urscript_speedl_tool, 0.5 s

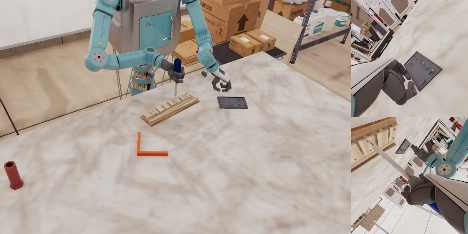R 74 885 1340, 27 6 -96, 96 3 27, 0, tips 37 63 103, 19 34 73, 5 33 72. L 299 1017 1449, 0 100 0, -100 0 5, 0, tips 17 -36 106, 18 -58 108, 6 -43 74. Base. Camera 1060, 4 64 77, 100 -6 0

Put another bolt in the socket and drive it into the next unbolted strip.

speedl(in_tool([-0.005, -0.001, -0.011, 0.00, 0.00, 0.00]), a=5) # right
rq_move(255) # right
set_thumb([0.000, 0.000, 0.000]) # right
set_index([0.000, -0.002, -0.002]) # right
set_middle([0.000, 0.000, 0.000]) # right
speedl(in_tool([0.000, 0.000, 0.000, 0.00, 0.00, 0.00]), a=5) # left
rq_move(255) # left
set_thumb([0.000, 0.000, 0.000]) # left
set_index([0.000, 0.000, 0.000]) # left
set_middle([0.000, 0.000, 0.000]) # left
set_base([0.000, 0.000, 0.000])
